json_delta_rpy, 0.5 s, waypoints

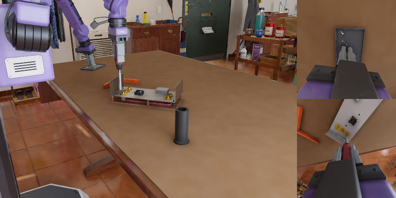R 391 -98 939, -1 0 -100, -5 -100 0, 28. L 466 545 791, 26 16 -95, 52 -85 0, 8. Base. Camera -7 -1072 1155, 45 82 -35, 88 -48 -2

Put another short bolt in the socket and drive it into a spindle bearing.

{"right": {"position": {"x": -0.1, "y": 0.1, "z": 0.7}, "grip": 0.00}, "left": {"position": {"x": -0.3, "y": -1.4, "z": -14.5}, "rotation": {"roll": 0.0, "pitch": 0.0, "yaw": -0.5}, "grip": 0.10}}
